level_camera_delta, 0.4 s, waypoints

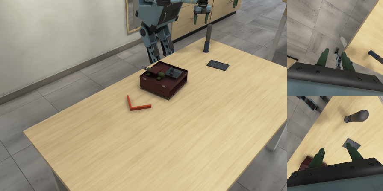R 417 719 1776, 1 100 0, 99 -1 16, 70. L 776 721 2144, 0 100 0, -53 0 -85, 40. Base. Camera 1768, 0 62 78, 100 0 0

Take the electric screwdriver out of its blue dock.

R601505591500550500500 L500500500 B500500500
